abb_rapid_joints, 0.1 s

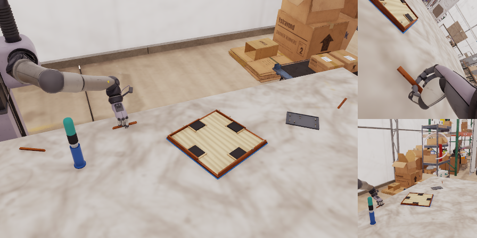R joints 124 65 33 110 -115 -85 132, 437 -370 18, -1 1 -100, 7 -100 -1, 0, tips 15 31 90, 16 49 91, 5 37 53, -8 36 47. Torso joints 663. Base. Camera 290 -1495 914, 27 74 -61, 94 -35 0
MoveAbsJ [124.2,65.4,33.2,110.0,-115.3,-84.8,131.5], vmax, fine, tool0;
g_MoveTo 0.1;
Set_thumb [14.9,30.5,90.0];
Set_index [15.8,49.0,91.1];
Set_middle [5.4,37.5,53.3];
Set_ring [-8.5,36.4,47.0];
Set_torso [662.6];
Set_base [0.0,0.0,0.0];

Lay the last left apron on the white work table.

MoveAbsJ [125.4,66.0,33.2,110.4,-115.1,-85.7,130.8], vmax, fine, tool0;
g_MoveTo 0.6;
Set_thumb [15.7,35.6,87.4];
Set_index [16.6,43.7,88.4];
Set_middle [5.4,37.6,54.0];
Set_ring [-8.4,36.4,46.9];
Set_base [-0.2,0.0,0.0];
